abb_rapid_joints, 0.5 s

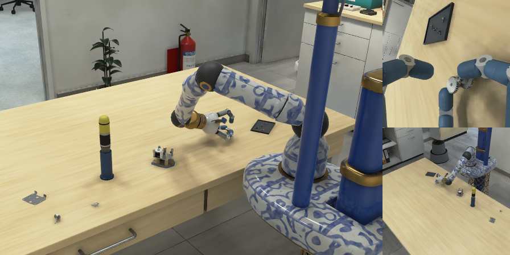R joints -40 66 -33 92 -34 65 -41, 509 -90 37, -11 -93 -36, 6 36 -93, 31, tips 0 -24 132, 20 11 133, -20 11 133. Torso joints 455. Base. Camera -785 1140 884, 71 -56 -43, -61 -79 3
MoveAbsJ [-39.7,65.7,-32.7,91.7,-34.2,65.3,-41.0], vmax, fine, tool0;
g_MoveTo 30.9;
Set_thumb [0.0,-24.2,131.8];
Set_index [20.2,10.8,132.9];
Set_middle [-20.4,11.3,132.8];
Set_torso [455.4];
Set_base [0.0,0.0,0.0];

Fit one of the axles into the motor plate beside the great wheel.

MoveAbsJ [-39.8,66.7,-32.6,90.9,-34.2,66.0,-41.0], vmax, fine, tool0;
g_MoveTo 28.2;
Set_thumb [0.0,-24.2,131.7];
Set_index [19.1,10.9,132.7];
Set_middle [-19.5,11.6,132.4];
